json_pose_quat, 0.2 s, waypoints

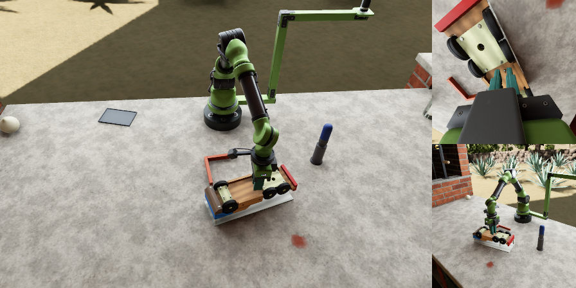R 459 71 874, -1 0 -100, 100 -3 -1, 14. Camera 1060 -114 1685, -70 6 -71, 7 100 1
{"arm": {"position": [0.459, 0.071, 0.874], "rotation": [0.002, -0.718, -0.697, 0.002], "gripper": 0.014}}

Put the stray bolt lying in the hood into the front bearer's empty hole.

{"arm": {"position": [0.458, 0.063, 0.866], "rotation": [0.002, -0.715, -0.699, 0.003]}}
